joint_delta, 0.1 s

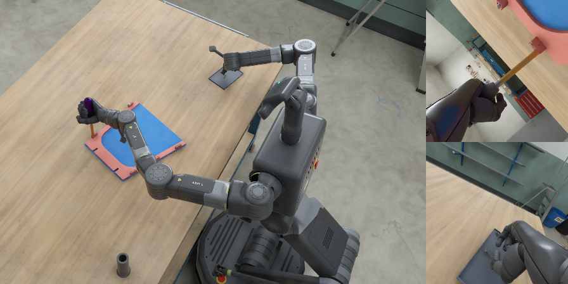R joints 82 76 -88 108 43 -93 133, 466 -508 31, 24 -4 -97, -5 -100 3, 0, tips 17 36 107, 19 58 108, 6 43 74, -10 40 66, -21 39 60. L joints 88 14 -89 55 0 -45 -4, 821 147 156, 75 65 -10, -63 76 16, 0, tips 36 -62 104, 20 -35 71, 6 -34 71, -9 -30 67, -21 -29 65. Torso joints 192. Base. Camera 2 1030 1631, 17 -57 -80, -89 -43 12

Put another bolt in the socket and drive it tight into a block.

R500502500502500500500500t500500499i499500500m500500500r500500500l500500500 L505504501508508496492500t499498499i501491486m500491486r499489484l500489483 B500500500
